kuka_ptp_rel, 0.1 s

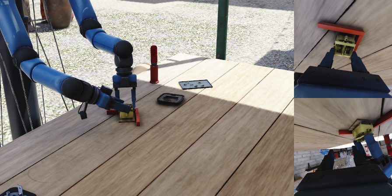R joints 14 24 65 59 -75 -82, 664 -166 97, 44 74 -51, -86 51 -1, 56. L joints -27 36 57 7 -78 -28, 622 -92 63, 17 -22 -96, 81 59 1, 52. Torso joints 662. Base. Camera 1517 -1319 740, -50 77 -39, 84 54 -2

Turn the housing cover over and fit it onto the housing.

L: PTP_REL {A1 -0.05, A2 0.17, A3 -0.40, A4 -0.01, A5 0.24, A6 0.02}
L: GRIP(42.8)
